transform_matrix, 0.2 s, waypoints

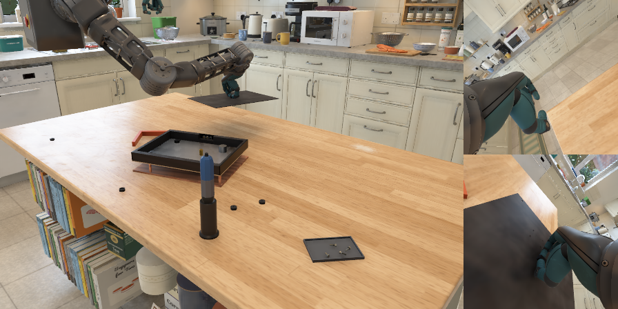R 595 -260 136, 26 1 -97, -2 100 0, 0, tips 18 37 106, 19 56 108, 6 45 63, -10 43 56. L 509 332 444, 0 0 -100, -99 -17 0, 16, tips 17 -25 107, 17 -68 107, 6 -43 74, -10 -41 66. Base. Camera -241 -1556 521, 50 78 -38, 84 -54 -1
right matrix: -0.965 -0.021 0.261 0.595 -0.020 1.000 0.006 -0.260 -0.261 0.000 -0.965 0.136; gripper: 0.000; thumb: 0.018 0.037 0.106; index: 0.019 0.056 0.108; middle: 0.006 0.045 0.063; ring: -0.010 0.043 0.056
left matrix: 0.170 -0.985 0.000 0.509 -0.985 -0.170 0.002 0.332 -0.002 0.000 -1.000 0.444; gripper: 0.016; thumb: 0.017 -0.025 0.107; index: 0.017 -0.068 0.107; middle: 0.006 -0.043 0.074; ring: -0.010 -0.041 0.066
base: 0.000 0.000 0.000

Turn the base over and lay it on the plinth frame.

right matrix: -0.965 -0.021 0.260 0.595 -0.020 1.000 0.006 -0.260 -0.260 0.000 -0.965 0.136; thumb: 0.019 0.042 0.103; index: 0.019 0.052 0.105
